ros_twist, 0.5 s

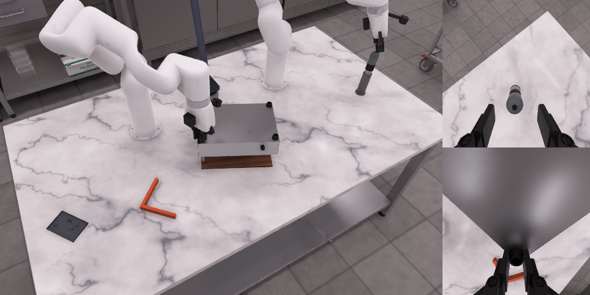R 359 -213 191, 0 -1 -100, 93 37 0, 21. L 321 646 265, 22 26 -94, 77 -63 0, 64. Camera 1110 -552 1049, -58 33 -75, 49 87 0

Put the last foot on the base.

right_twist: {linear: {x: 0.000, y: 0.000, z: -0.004}, angular: {x: 0.00, y: 0.00, z: 0.00}}
right_gripper: {position: 0.000}
left_twist: {linear: {x: 0.000, y: 0.000, z: 0.000}, angular: {x: 0.00, y: 0.00, z: 0.00}}
left_gripper: {position: 0.064}
